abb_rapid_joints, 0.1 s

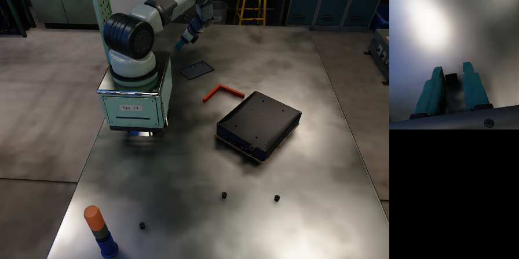R joints -57 79 22 66 24 47 61, 75 556 21, -61 16 -77, 26 97 0, 26. Camera 266 -872 831, -5 70 -71, 100 7 -1
MoveAbsJ [-57.5,78.7,21.7,66.3,23.7,47.1,60.6], vmax, fine, tool0;
g_MoveTo 25.6;

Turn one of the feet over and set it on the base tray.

MoveAbsJ [-53.0,83.8,26.3,61.8,25.8,53.2,55.8], vmax, fine, tool0;
